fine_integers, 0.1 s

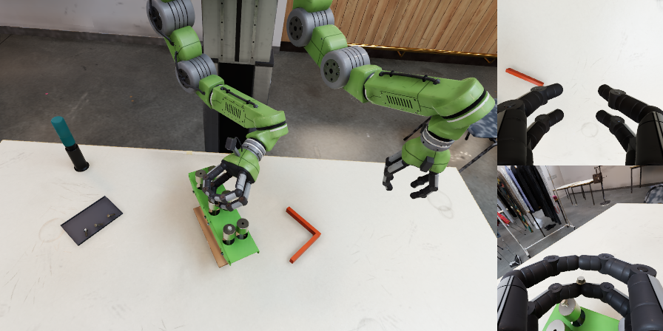R 579 -22 1007, 81 -51 -29, -58 -77 -27, 0, tips 18 -6 129, 18 5 129, -18 8 130, -18 -7 130. L 498 442 1019, 0 0 -100, 35 94 0, 42, tips 18 29 147, 18 -29 147, -18 -29 146, -18 29 147. Base. Camera 970 25 1591, -66 4 -75, -2 100 7
57884,-2195,100731,21861,-9920,17617,0,1842,-618,12903,1842,453,12883,-1842,812,12977,-1842,-652,12982,49846,44194,101896,-5568,-30919,-35,4205,1843,2910,14655,1842,-2895,14661,-1842,-2893,14637,-1842,2920,14655,0,0,0

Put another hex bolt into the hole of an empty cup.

58987,1856,100015,22167,-5966,18085,0,1842,-11,12526,1842,-592,12188,-1842,-439,12178,-1842,579,12182,49860,44194,101886,-5567,-30922,-31,4163,1842,2825,14685,1842,-2856,14668,-1842,-2947,14635,-1842,2986,14658,16,-3,0
